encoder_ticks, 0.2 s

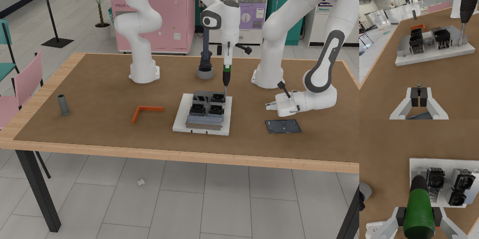R joints 21 8 43 127 -8 47 -21, 295 124 230, 0 0 -100, 100 0 0, 37. L joints -71 40 48 140 45 60 16, 458 321 97, -1 -97 -24, -98 6 -21, 2. Camera 1746 107 939, -80 -12 -59, -13 99 -3
2292,2137,2540,3498,1962,2582,1812,37,1235,2507,2598,3636,2558,2729,2228,2

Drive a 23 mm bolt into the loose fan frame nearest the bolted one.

2293,2139,2538,3500,1957,2578,1818,0,1240,2551,2579,3620,2568,2782,2277,5
